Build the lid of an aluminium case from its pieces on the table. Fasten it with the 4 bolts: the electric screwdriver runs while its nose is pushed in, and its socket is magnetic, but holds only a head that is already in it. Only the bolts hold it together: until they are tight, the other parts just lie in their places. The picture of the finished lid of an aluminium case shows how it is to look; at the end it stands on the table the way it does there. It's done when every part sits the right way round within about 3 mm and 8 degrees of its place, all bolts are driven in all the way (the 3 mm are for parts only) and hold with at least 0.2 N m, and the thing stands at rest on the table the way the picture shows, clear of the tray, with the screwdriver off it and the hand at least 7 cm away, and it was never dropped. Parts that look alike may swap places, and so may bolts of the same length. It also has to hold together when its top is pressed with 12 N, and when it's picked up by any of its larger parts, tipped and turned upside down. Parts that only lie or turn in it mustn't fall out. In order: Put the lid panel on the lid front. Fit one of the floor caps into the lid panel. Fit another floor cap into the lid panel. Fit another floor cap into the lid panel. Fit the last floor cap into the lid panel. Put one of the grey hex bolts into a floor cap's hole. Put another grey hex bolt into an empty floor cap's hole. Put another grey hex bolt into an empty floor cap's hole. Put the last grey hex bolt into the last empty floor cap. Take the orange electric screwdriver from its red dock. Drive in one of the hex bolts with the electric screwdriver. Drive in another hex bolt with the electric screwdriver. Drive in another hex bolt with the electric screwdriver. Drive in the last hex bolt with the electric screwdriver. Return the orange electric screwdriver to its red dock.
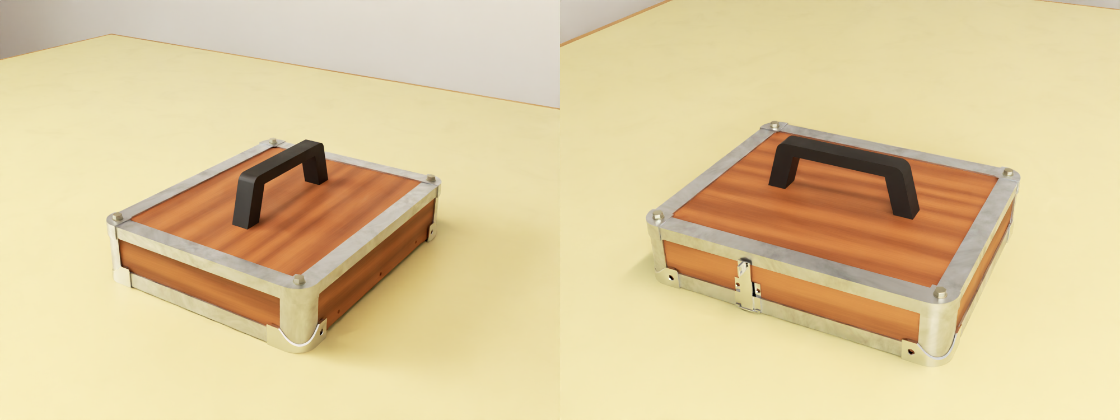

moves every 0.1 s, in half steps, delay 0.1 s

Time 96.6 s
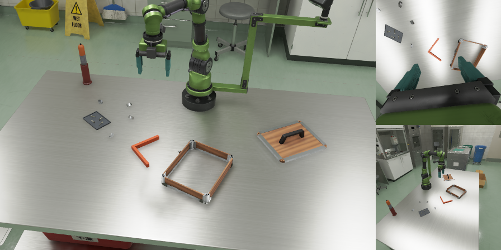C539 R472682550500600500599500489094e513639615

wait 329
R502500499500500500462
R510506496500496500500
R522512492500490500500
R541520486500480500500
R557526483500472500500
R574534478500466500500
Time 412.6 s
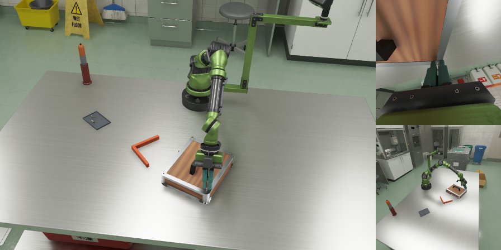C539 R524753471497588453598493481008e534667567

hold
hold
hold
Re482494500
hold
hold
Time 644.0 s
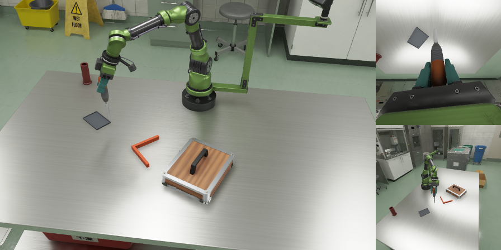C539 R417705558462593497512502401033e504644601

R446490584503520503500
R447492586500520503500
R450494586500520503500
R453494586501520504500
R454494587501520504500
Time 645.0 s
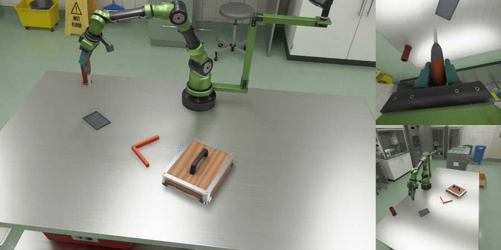C539 R391702607457590512475501403033e493646606

R468496594500518506500
R470498597500518506500
R473498597500518506500
R478494596500516506500
R482492595500516506500e470516505
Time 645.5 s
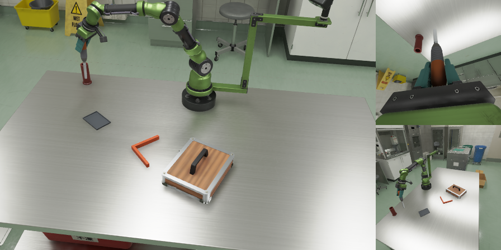C539 R382701633455587519459499409033e486648610

R485492598500516506500e465522493
R486492597501516507500e463524497
R487492588501514507500e463524503
R488492571500512506500e464524505
R492494552500508503500
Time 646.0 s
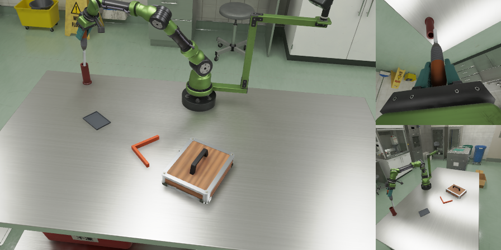C539 R378700659454585525447496416033e476654611

R495496534500506503500e483512504
R496498514
hold
hold
hold
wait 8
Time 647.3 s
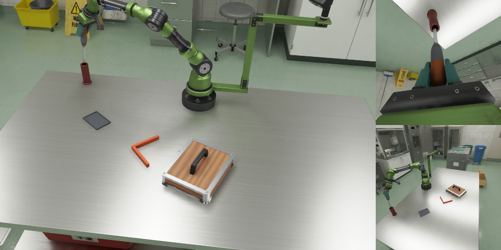C539 R377699665454585526444495418033e472657612

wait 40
R500502500
R497506500500500497500
R494514500499500496500e482518494
R492522499499500496500e475526490
R489532499498500494500e471530491
R487542503498500491500e466536498
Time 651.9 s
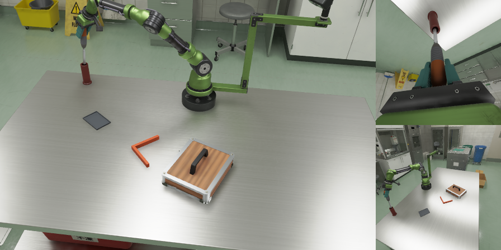C539 R376702665456586526443496418033e468660611

R485552505498500491500e462542499
R485558505498498491500e461548497
R488560505498500491500e462550496
R490558501498500491500e469546498
R492552499499500493500e475540498
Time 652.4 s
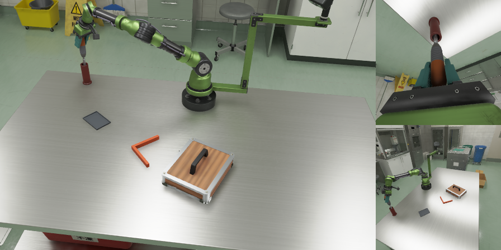C539 R372717666463590523443498418033e458672610

R494546500499500496500e480534496
R497534503500500497500
R498522501
R500512500499500498500
R500506500
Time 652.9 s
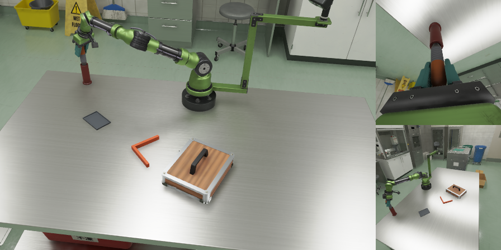C539 R371728666467592523443500418033e454680609

R500502500
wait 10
R500504500500500500529
hold
hold
hold
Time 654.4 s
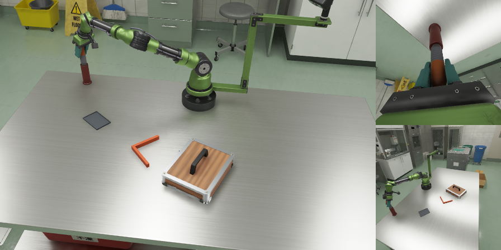C539 R371729666467592522443500418033e454680609

hold
hold
hold
hold
R500496500
R504490499
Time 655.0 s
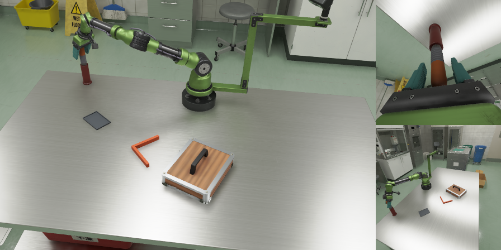C539 R371729666468592522443500418062e454680609

R509480495
R513466491
R516452488e514482488
R518446487
R518450487
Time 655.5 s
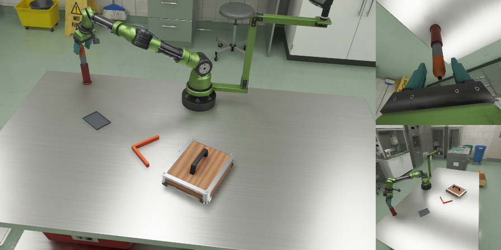C539 R374721664467592522443500418062e456676608

R515460493
R509474495
R503488497
R502498499
hold
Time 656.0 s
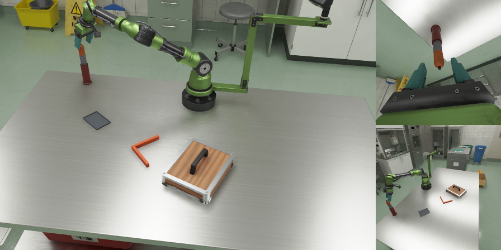C539 R377713662468592522443500418062e459672607

hold
hold
hold
hold
hold
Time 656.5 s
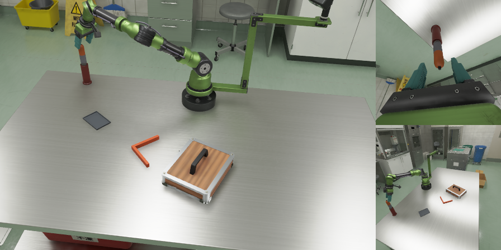C539 R377713662468592522443500418062e459672607

hold
hold
hold
hold
hold
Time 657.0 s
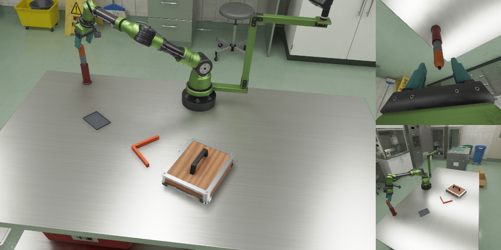C539 R377713662468592522443500418062e459672607

done
